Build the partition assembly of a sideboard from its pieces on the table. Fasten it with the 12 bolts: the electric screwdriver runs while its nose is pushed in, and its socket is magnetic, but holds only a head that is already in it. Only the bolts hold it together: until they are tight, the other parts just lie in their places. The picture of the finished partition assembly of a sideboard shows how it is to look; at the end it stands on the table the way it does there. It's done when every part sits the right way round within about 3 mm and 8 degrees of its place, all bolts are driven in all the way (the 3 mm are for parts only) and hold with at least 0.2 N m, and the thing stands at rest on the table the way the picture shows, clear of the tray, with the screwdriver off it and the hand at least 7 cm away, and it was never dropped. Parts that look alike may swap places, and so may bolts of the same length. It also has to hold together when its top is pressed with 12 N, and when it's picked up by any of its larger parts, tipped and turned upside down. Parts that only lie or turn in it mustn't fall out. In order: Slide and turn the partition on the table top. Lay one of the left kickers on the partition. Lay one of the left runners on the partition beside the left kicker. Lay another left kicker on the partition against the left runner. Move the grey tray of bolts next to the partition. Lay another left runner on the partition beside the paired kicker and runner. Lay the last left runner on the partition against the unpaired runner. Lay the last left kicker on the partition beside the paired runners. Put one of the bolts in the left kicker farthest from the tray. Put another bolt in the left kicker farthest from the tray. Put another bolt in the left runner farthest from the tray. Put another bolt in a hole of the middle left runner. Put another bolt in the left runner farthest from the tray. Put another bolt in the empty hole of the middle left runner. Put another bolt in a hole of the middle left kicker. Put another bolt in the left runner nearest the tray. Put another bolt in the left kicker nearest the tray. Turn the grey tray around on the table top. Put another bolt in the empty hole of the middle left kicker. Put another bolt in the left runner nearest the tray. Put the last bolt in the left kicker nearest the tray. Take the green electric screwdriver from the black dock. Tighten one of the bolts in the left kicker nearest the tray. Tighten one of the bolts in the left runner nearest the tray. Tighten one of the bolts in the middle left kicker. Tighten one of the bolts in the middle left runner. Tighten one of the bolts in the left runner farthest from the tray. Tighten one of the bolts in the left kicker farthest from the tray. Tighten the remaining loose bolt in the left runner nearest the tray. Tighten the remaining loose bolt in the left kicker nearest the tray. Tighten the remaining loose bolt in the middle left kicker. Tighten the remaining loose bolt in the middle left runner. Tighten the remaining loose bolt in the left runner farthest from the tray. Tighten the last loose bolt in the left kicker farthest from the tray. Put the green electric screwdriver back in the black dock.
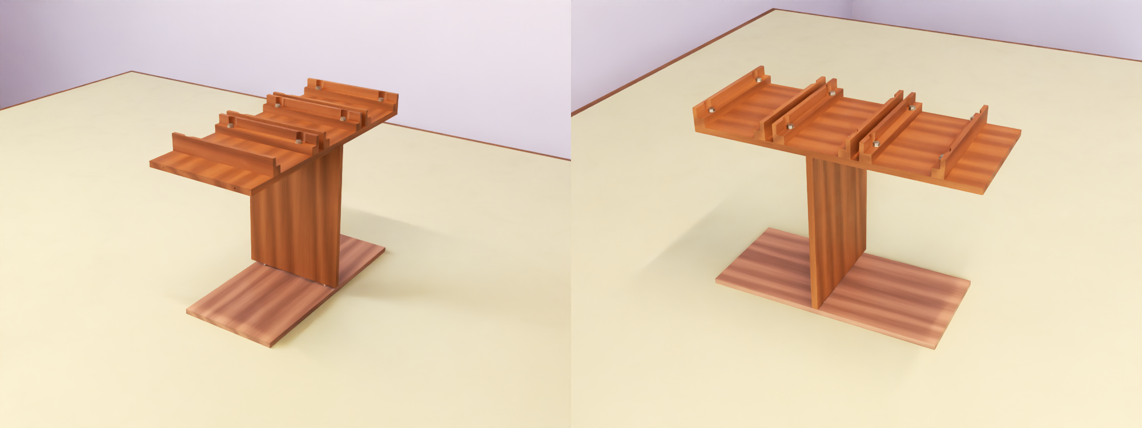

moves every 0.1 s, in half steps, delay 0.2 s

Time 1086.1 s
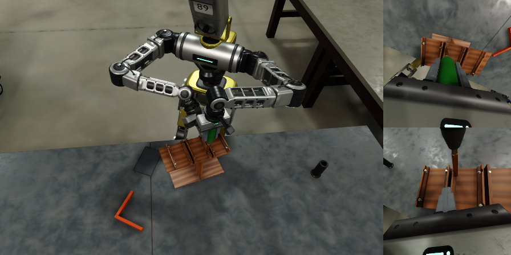C553 R523730410541570441418499442000e432685463 L524705395499600502406500466033e594662413

L502450499
L500448500
L497456499e491474509
L499468498
L501482497
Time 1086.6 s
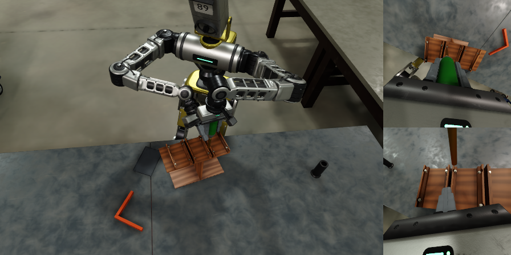C553 R523730410541570441418499442000e432685463 L525694395500600500406500466033e592658414

L500492500
L500498500
hold
hold
hold
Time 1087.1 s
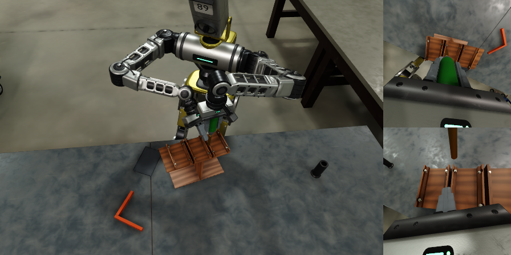C553 R523730410541570441418499442000e432685463 L525690395500600500406500466033e591655415

hold
hold
hold
hold
hold
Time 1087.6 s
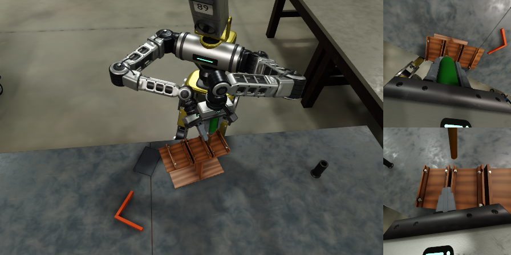C553 R523730410541570441418499442000e432685463 L525690395500600500406500466033e591655415

hold
hold
hold
hold
hold
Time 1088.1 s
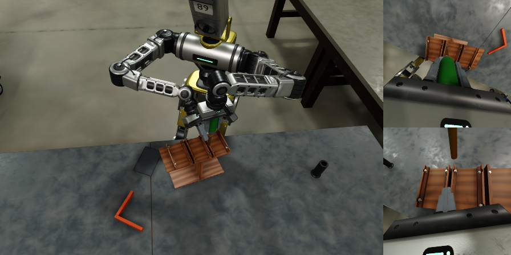C553 R523730410541570441418499442000e432685463 L525690395500600500406500466033e591655415

hold
hold
hold
hold
hold
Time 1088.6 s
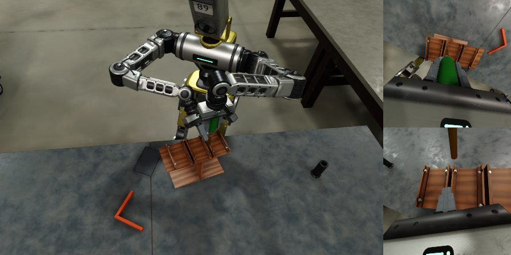C553 R523730410541570441418499442000e432685463 L525690395500600500406500466033e591655415

hold
hold
hold
hold
hold
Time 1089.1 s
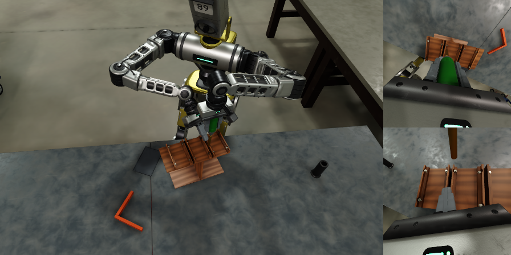C553 R523730410541570441418499442000e432685463 L525690395500600500406500466033e591655415

hold
hold
hold
hold
hold
